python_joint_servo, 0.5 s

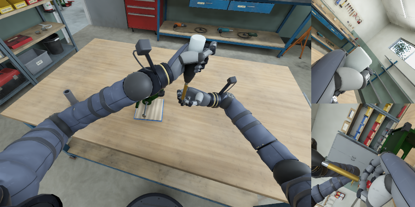R joints 38 29 -42 76 144 -75 6, 469 -42 254, -75 62 22, 64 77 0, 0, tips 18 38 107, 19 51 108, 7 45 63, -10 43 56, -22 42 51. L joints 51 25 -54 124 15 -33 128, 468 -112 442, -4 -100 7, -99 3 -15, 0, tips 37 -65 102, 19 -34 73, 5 -33 73, -9 -28 69, -21 -28 68. Torso joints 690. Base. Head 7 50. Camera 128 10 637, 64 8 -77, 12 -99 0
right.servo_j([0.657, 0.500, -0.740, 1.324, 2.517, -1.316, 0.104])
right.gripper.move(0.000)
right.move_thumb(0.018, 0.038, 0.107)
right.move_index(0.019, 0.051, 0.108)
right.move_middle(0.007, 0.045, 0.063)
right.move_ring(-0.010, 0.043, 0.056)
right.move_little(-0.022, 0.042, 0.051)
left.servo_j([0.888, 0.428, -0.946, 2.161, 0.263, -0.580, 2.232])
left.gripper.move(0.000)
left.move_thumb(0.037, -0.065, 0.102)
left.move_index(0.019, -0.034, 0.073)
left.move_middle(0.005, -0.033, 0.073)
left.move_ring(-0.009, -0.028, 0.069)
left.move_little(-0.021, -0.028, 0.068)
torso.move(0.690)
base.move(0.000, 0.000, 0.000)
head.move(0.123, 0.873)

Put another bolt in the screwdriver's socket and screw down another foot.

right.servo_j([0.462, 0.609, -0.641, 1.606, 2.478, -0.945, 0.099])
right.gripper.move(0.001)
right.move_thumb(0.020, 0.053, 0.097)
right.move_index(0.022, 0.038, 0.098)
right.move_little(-0.021, 0.042, 0.051)
left.servo_j([0.745, 0.230, -0.893, 2.211, -0.115, -0.917, 2.251])
left.move_thumb(0.034, -0.074, 0.096)
left.move_index(0.022, -0.044, 0.053)
left.move_middle(0.005, -0.045, 0.055)
left.move_ring(-0.010, -0.042, 0.051)
left.move_little(-0.023, -0.041, 0.047)
